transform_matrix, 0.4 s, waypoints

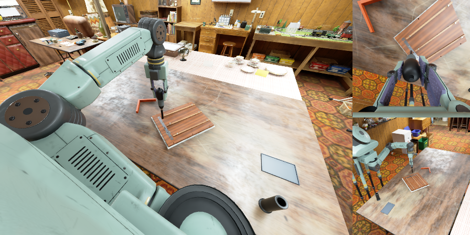R 595 322 1003, 0 0 -100, 34 -94 0, 36. Base. Head 28 47. Camera 226 38 1337, 60 32 -73, 47 -88 0
matrix: 0.942 0.335 -0.002 0.595 0.335 -0.942 0.000 0.322 -0.001 -0.001 -1.000 1.003; gripper: 0.036
base: 0.000 0.000 0.000
head: 0.492 0.822

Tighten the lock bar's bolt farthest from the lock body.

matrix: 0.942 0.335 -0.001 0.595 0.335 -0.942 0.000 0.330 -0.001 -0.001 -1.000 0.974; gripper: 0.000
head: 0.493 0.822
